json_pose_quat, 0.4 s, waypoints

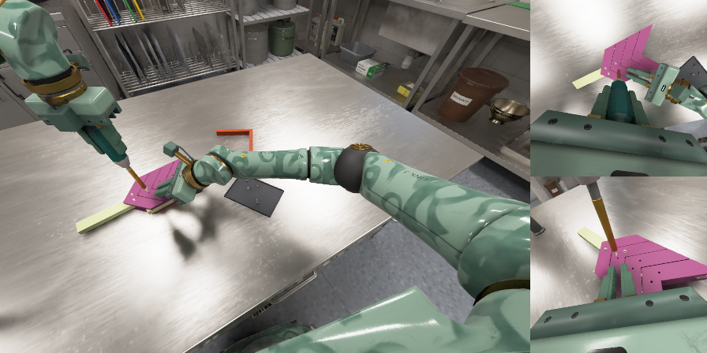R 565 144 44, 29 80 -52, 94 -34 0, 9. L 577 183 204, 0 0 -100, -34 -94 0, 30. Base. Head -18 52. Camera 184 -24 499, 58 -19 -79, -32 -95 0
{"right": {"position": [0.565, 0.144, 0.044], "rotation": [0.281, -0.713, -0.500, -0.402], "gripper": 0.009}, "left": {"position": [0.577, 0.183, 0.204], "rotation": [0.002, 0.985, -0.171, 0.002], "gripper": 0.030}, "base": [0.000, 0.000, 0.000], "head": [-0.321, 0.906]}

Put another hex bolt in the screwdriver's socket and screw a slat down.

{"right": {"position": [0.565, 0.143, 0.040], "rotation": [0.279, -0.716, -0.501, -0.398], "gripper": 0.010}, "left": {"position": [0.578, 0.183, 0.201], "rotation": [0.003, 0.985, -0.171, 0.001], "gripper": 0.000}, "base": [0.000, 0.000, -0.001], "head": [-0.319, 0.906]}
